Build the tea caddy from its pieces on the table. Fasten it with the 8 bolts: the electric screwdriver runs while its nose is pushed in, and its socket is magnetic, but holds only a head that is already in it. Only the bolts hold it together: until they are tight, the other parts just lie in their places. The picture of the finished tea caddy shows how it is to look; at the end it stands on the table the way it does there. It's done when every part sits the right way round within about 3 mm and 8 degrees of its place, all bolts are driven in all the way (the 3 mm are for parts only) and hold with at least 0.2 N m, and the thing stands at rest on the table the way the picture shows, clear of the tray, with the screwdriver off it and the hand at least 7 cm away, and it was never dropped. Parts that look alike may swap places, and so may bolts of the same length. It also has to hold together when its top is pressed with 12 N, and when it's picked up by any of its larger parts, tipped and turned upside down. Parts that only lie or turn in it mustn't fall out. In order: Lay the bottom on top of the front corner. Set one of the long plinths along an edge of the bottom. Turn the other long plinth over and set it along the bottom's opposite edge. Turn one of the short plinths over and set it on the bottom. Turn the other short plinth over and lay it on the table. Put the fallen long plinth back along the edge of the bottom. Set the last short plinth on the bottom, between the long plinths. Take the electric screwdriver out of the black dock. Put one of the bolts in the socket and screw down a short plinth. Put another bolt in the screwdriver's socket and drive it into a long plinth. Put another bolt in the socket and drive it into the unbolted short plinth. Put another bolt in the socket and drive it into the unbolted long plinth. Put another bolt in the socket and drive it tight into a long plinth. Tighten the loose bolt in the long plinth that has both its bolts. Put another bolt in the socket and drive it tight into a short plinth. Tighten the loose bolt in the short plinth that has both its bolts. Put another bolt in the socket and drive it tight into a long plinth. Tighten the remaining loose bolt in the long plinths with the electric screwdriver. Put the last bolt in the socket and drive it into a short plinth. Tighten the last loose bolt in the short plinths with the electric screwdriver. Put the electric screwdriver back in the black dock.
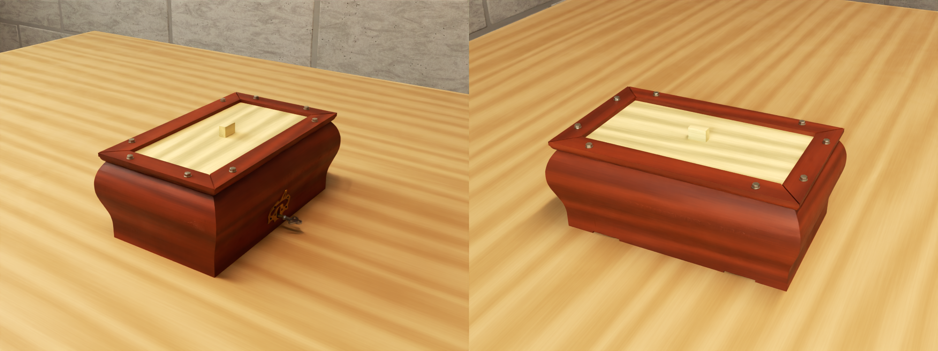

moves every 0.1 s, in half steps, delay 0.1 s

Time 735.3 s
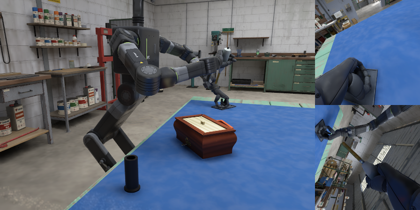C514 R596522548595503530472473592000t518563618i520580626m504544623r488560620l472586610e489535474 L604602627490597480408499538000t518460604i519446606m507456563r490458557l479459551e551514702

Lr499499499
L496506500
hold
Lr500499500
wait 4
Le468548512
hold
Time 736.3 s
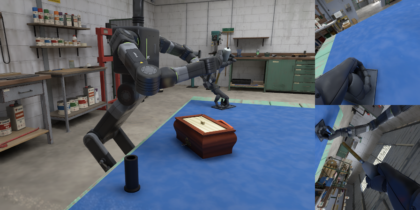C514 R596522548595503530472473592000t518563618i520580626m504544623r488560620l472586610e489535474 L604602627490597480408499538000t518460604i519446606m507455563r490457556l478458551e549516702

hold
L494506502t500496499
hold
hold
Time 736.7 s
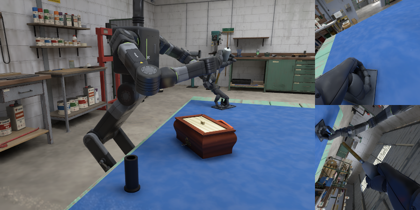C514 R596522548595503530472472592000t518563618i520580626m504544623r488560620l472586610e489535474 L604602627490597480408499538000t518459605i519446606m507455563r490457556l478458551e547519703

Li500503499
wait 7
Le490518502
hold
hold
Li501504499
